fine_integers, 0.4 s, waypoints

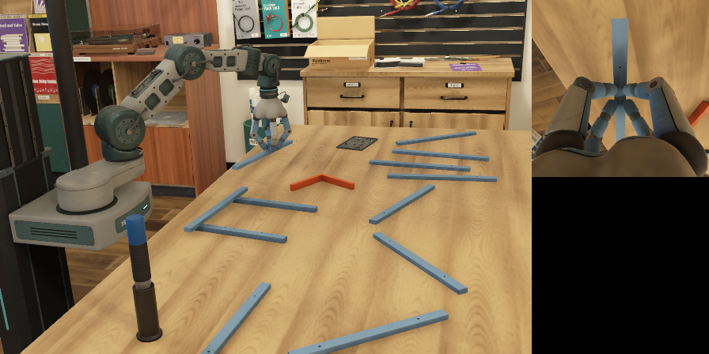R 395 562 829, 0 1 -100, 47 -89 0, 22, tips 0 -21 156, 20 0 156, 0 20 156, -21 0 156. Base. Camera 1007 -1332 1400, -30 90 -32, 95 30 -5
39465,56242,82890,-30444,-7513,-46,2188,0,-2092,15604,1998,0,15553,0,1996,15594,-2087,0,15582,0,0,0

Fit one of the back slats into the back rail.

40578,40661,82986,-30263,-8552,26,712,0,-1200,15206,601,0,14852,0,597,14893,-692,0,14888,-1,0,0
